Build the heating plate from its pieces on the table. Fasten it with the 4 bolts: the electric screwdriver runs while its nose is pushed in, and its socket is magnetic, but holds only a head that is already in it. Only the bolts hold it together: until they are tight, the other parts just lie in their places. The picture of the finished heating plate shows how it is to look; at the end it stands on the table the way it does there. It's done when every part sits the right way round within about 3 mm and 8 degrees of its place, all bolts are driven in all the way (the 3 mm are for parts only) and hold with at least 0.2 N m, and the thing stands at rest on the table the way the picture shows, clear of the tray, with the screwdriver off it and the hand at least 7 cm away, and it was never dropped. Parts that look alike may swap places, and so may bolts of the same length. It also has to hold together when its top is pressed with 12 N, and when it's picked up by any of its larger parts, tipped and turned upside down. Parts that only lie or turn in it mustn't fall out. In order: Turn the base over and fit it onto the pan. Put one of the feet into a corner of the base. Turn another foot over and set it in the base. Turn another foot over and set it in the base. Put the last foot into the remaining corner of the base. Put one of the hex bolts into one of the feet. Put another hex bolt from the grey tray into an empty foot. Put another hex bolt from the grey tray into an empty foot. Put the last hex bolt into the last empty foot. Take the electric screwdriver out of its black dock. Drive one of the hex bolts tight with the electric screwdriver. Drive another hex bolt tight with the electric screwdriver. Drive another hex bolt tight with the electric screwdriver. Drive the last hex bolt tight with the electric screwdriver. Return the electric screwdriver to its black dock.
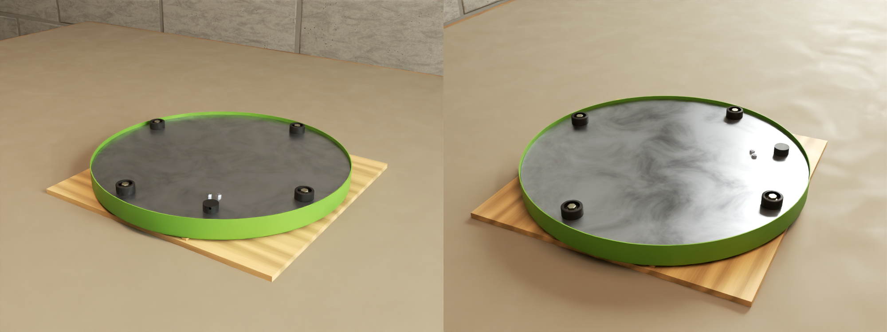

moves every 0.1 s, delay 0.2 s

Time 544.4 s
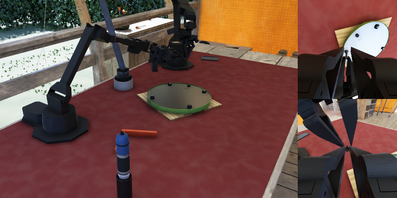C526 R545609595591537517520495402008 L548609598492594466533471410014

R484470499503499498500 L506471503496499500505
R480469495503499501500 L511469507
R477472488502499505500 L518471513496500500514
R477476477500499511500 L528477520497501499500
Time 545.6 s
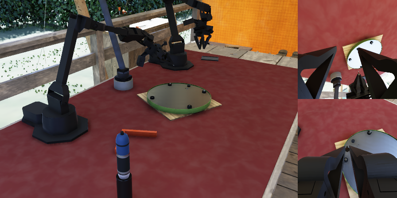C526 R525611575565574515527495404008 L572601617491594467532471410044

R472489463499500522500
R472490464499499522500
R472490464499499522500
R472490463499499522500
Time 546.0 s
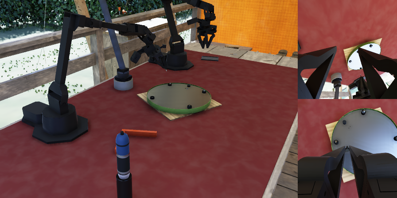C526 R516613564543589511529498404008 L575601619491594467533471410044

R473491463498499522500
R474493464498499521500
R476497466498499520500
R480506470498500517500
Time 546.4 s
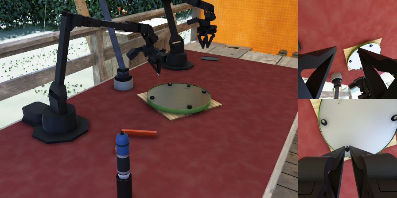C526 R508614552518598508531502405008 L575601619491594467533471410044

R486514476498500514500
R493519483499501509500
R498523489
R501521493
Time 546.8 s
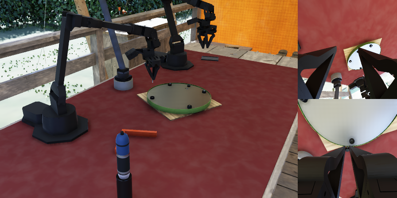C526 R502619544500600505530504405008 L575601619491594467533471410044

R502516495
R503510497
hold
R502501499
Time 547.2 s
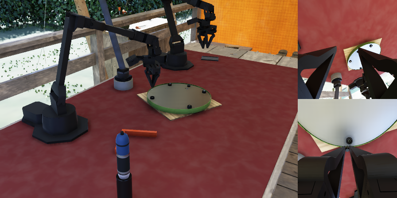C526 R502626542498600504530505405008 L575601619491594467533471410044

hold
hold
hold
hold
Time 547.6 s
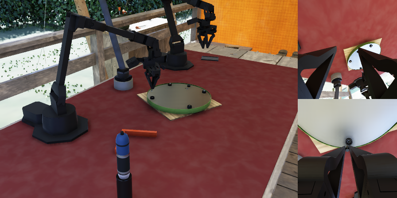C526 R502627542498600504530505405008 L575601619491594467533471410044

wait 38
R503497500
R503500499
R504503499
R504506498
R504507497
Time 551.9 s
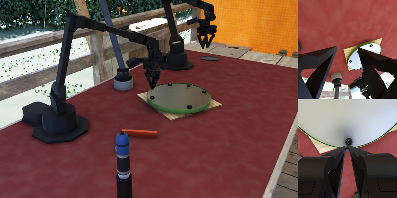C526 R502628542498600504530505405008 L575601619491594467533471410044

R503506497
R503504498
hold
hold
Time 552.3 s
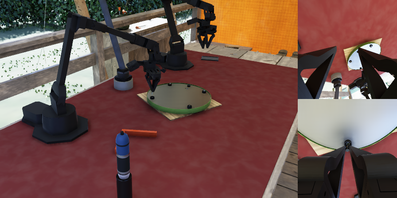C526 R503631542498600504530505405008 L575601619491594467533471410044

hold
R502497499
hold
hold
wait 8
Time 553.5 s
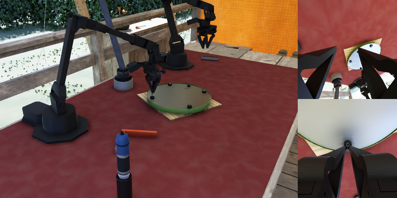C526 R503632541498600504530505405008 L575601619491594467533471410044

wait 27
R503496500
R503497500
R503499499
R504500499
R503501499
R503500499
R503500499
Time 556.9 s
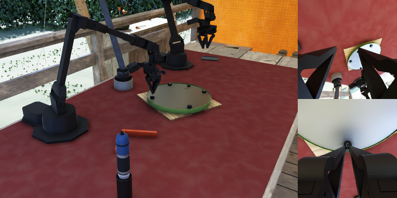C526 R503633541498600504530505405008 L575601619491594467533471410044

R503500499
R503500499
R502500499
R502500499
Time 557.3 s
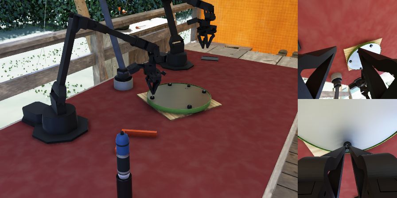C526 R503634541498600504530505405008 L575601619491594467533471410044

hold
R502499499
hold
hold
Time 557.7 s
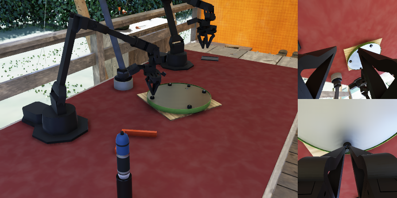C526 R503634541498600504530505405008 L575601619491594467533471410044

hold
hold
hold
hold
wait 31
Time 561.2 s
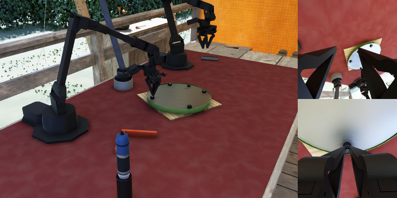C526 R503635541498600504530505405008 L575601619491594467533471410044

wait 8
R502497500
hold
hold
R502498500
hold
hold
hold
hold
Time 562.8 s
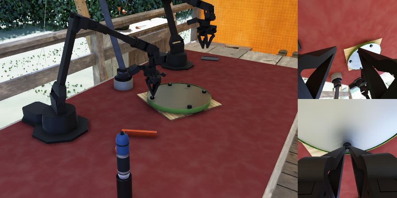C526 R503635541498600504530505405008 L575601619491594467533471410044

R502498499
R502499499
R502500499
hold
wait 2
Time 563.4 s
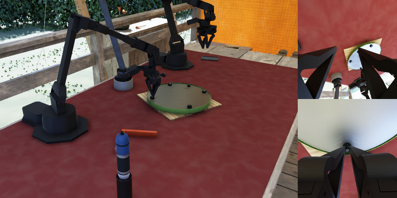C526 R503636541498600504530505405008 L575601619491594467533471410044

hold
hold
hold
hold
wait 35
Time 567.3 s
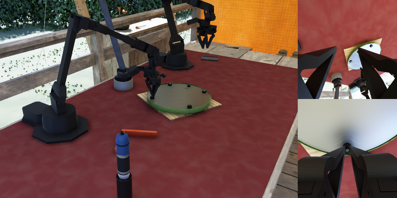C526 R503636541498600504530505405008 L575601619491594467533471410044

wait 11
R503497500501500499515
R503497500501500499510
hold
hold
R504491500501500498500
R506483501502500496500
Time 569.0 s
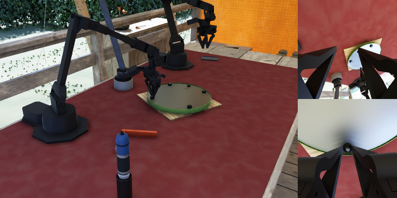C526 R503636541498600504530505405018 L575601619491594467533471410044

R507475501
R508467500502499496500
R508461494501498496505
R506460484498496498500
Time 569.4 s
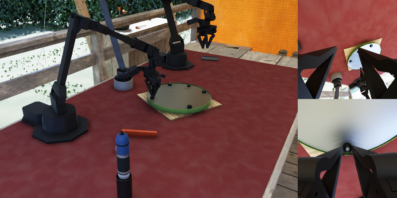C526 R502635541497600504530505405018 L575601619491594467533471410044

R503463470495494501500
R501466457492491504500
R498470446490489506505
R496473439488488508500
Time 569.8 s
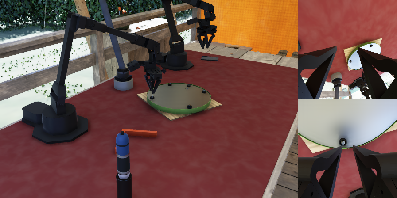C526 R502628535494600499535501406023 L575601619491594467533471410044

R494475435486488509504
R492477433485488510500
R491478432485487510504
R490479431485487510500
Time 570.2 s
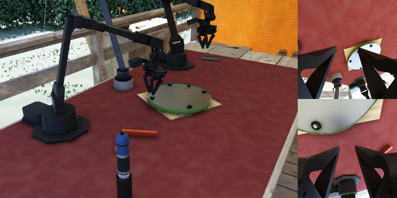C526 R500624517483597484549494413032 L575601619491594467533471410044

R490479430485487510504
R490479431484488510500
R490479431484488510504
R490479432484487510500
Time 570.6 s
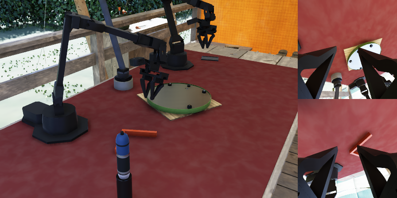C526 R497620496474590465563488423040 L575601619491594467533471410044

R490479432484487510504
R490479431484487510500
R490479431484487510503
R490479430483487510500
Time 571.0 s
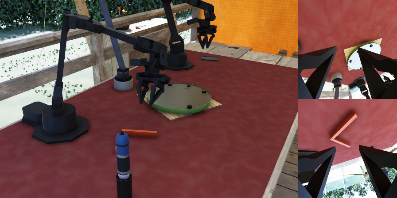C526 R493616475469578446575486436048 L575601619491594467533471410044

R490479430483487509503
R490479430483487509500
R490479430483487510500
R489479430483487510500
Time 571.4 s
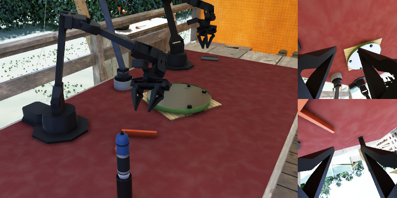C526 R490613454468563429586487450054 L575601619491594467533471410044

R489478430483486510500
R489478430483486510500
R489478430483486511505
R489479431483487511500
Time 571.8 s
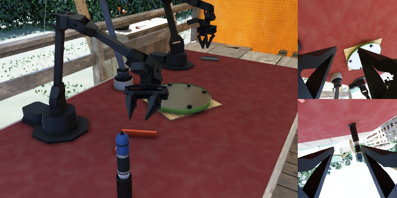C526 R487609433472546416593492465054 L575601619491594467533471410044

R490481434484487511497
R491486437485488510500
R492492444488490508500
R494499452491493506500
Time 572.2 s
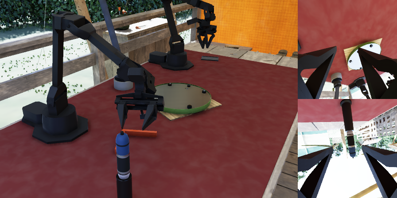C526 R483605412480528406598500479056 L575601619491594467533471410044

R496501461493495503500
R499501470
R500499479497498499500
R502498486
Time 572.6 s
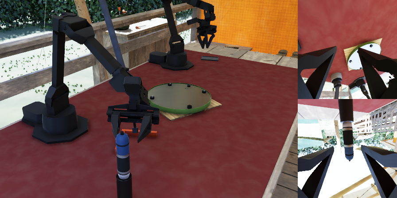C526 R481605397485518403599505486056 L575601619491594467533471410044

R503495491498500498500
hold
hold
hold
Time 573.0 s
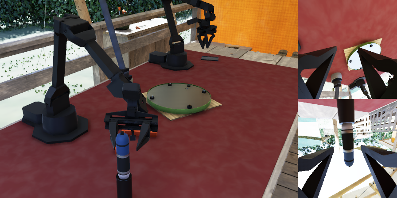C526 R481607393486518403599506487056 L575601619491594467533471410044

hold
hold
hold
hold
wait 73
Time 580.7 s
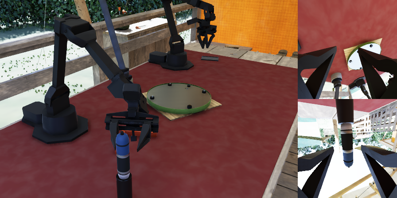C526 R481607393486518403599506486056 L575601619491594467533471410044

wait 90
R501493497
R501493493
R500494488
R499496480
R498496474
R498496471
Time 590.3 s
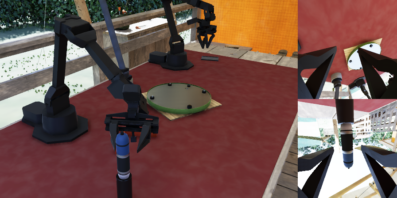C526 R481607391486518403599506487056 L575601619491594467533471410044

R499496471
R500495475
R501494479
R501493484
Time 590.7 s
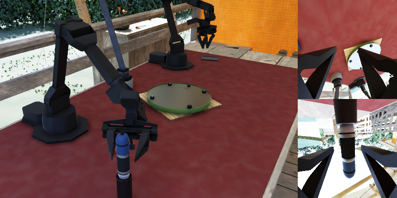C526 R480609383485518403599506486056 L575601619491594467533471410044

R502493488
R502492491
hold
hold
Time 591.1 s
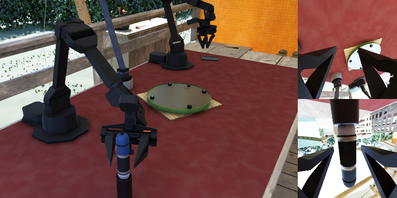C526 R479609380485518403599506486056 L575601619491594467533471410044

R501491496498500498460
R501491496498500498460
R501491497498500498460
R501491497498500498460
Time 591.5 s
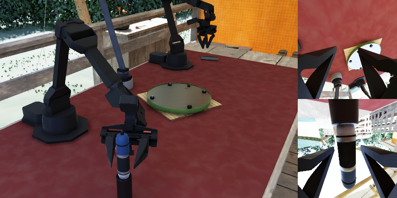C526 R480609380486518403599506487045 L575601619491594467533471410044

R501491497498500498464
hold
hold
hold
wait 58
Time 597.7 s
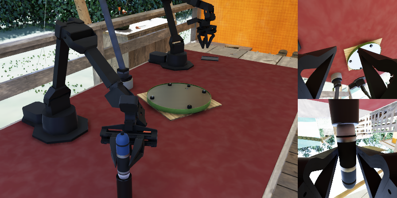C526 R479609379486518403599506486031 L575601619491594467533471410044

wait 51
R502490497
R501485497497500497500
R500479498
R500472498
R500464498496500496500
R500454498
R501445497
R502438497495500495500
R501433498
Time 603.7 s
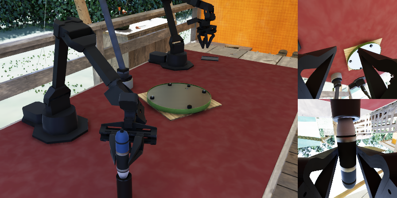C526 R479605380485518403599507486031 L575601619491594467533471410044

R501430499495499494500
R501428501
R503430505496498494500
R506435512496496495500
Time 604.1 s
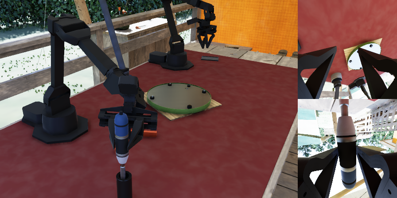C526 R480593379486518403599506487031 L575601619491594467533471410044

R509447526497493496500
R512461539497489497500
R515473553498487497500
R516483562498485497500
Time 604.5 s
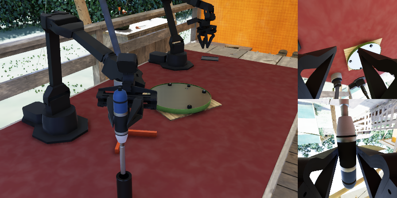C526 R481580383490518402599505490031 L575601619491594467533471410044

R517487568498484497500
R517488570498483497500
R516489570498483497500
R516490570499483497500
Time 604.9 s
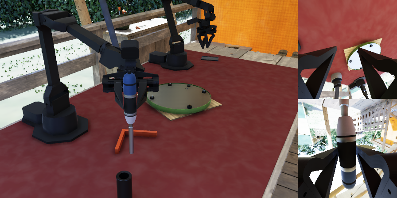C526 R487579401505519402600505506031 L575601619491594467533471410044

R515491569499483497500
R516492569499483498500
R516492568499483498500
R516492568499483498500
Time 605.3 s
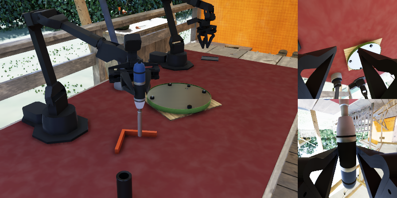C526 R493580423524520405597505525031 L575601619491594467533471410044

R516492568500483497500
R516492568500483497500
R518492569500484497500
R521491569500484497500
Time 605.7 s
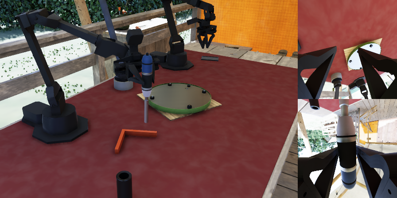C526 R499581445540522411590506543031 L575601619491594467533471410044

R522491570500484497500
R523491570501483497500
R522491571501483496500
R521492571501483496500
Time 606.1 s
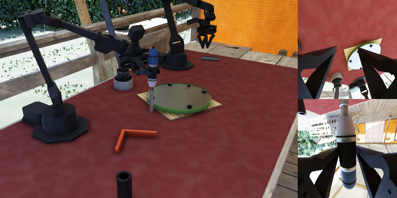C526 R504581466555522420581506558031 L575601619491594467533471410044

R521491571501483496500
R521491572501483497500
R521489572501482497500
R521489572501482496500
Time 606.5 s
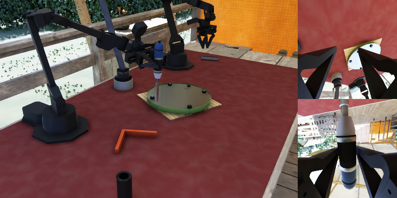C526 R511582488569523432569506572031 L575601619491594467533471410044

R521488572501481496500
R522487572500481496500
R522486573500481496500
R522487574501482496500
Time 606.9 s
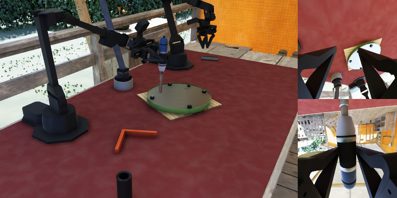C526 R516583509581523446555505584031 L575601619491594467533471410044

R521487574501482496500
R520487575502482496500
R520487574502482496500
R520486574502482496500
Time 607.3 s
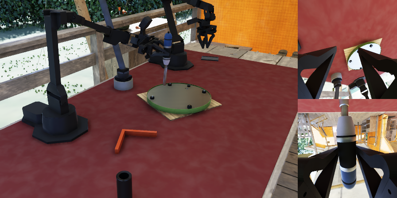C526 R523583531590523462538505592031 L575601619491594467533471410044

R520486573502482496500
R520485573503482496500
R518485570503483496500
R516487565503484496500
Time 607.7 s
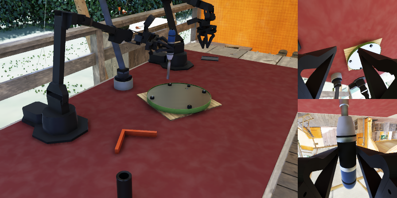C526 R529584553595523479520504598031 L575601619491594467533471410044

R511491554503487496500
R508495542503490496500
R504498528
R501499517
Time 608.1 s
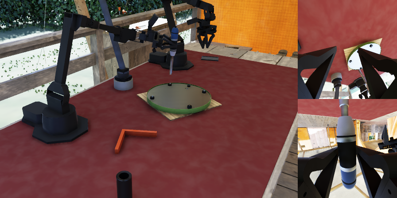C526 R533586572597523495505502600031 L575601619491594467533471410044

R499498509502498497500
R498495505501499497500
hold
R498491502
